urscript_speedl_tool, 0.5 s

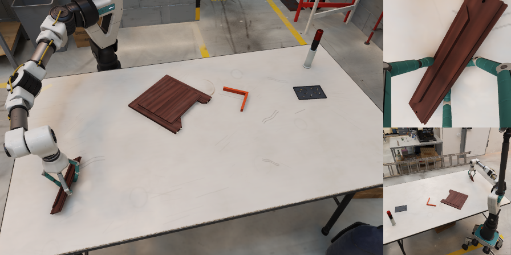R -471 1011 573, -2 100 1, 100 2 -7, 45, tips 0 -33 199, 23 14 198, -24 14 198. Base. Camera 1783, 1 76 66, 100 -1 0

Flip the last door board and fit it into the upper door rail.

speedl(in_tool([0.000, -0.025, -0.004, -0.16, -0.01, 0.00]), a=5)
rq_move(216)
set_thumb([0.000, 0.015, -0.001])
set_index([-0.013, -0.006, -0.001])
set_middle([0.014, -0.006, -0.001])
set_base([0.000, 0.000, 0.000])
